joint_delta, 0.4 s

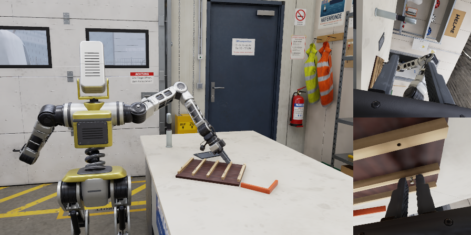R joints 132 54 96 109 139 26 91, -70 -692 802, -29 -55 -78, 86 -50 3, 13. L joints 22 29 -10 111 -65 72 36, 399 73 971, 0 -100 0, 0 0 100, 40. Torso joints 308. Base. Camera -1454 -124 1301, 96 -20 -17, -20 -98 0

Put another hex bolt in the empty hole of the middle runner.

R535476463512456491525500 L500500500500500500501500
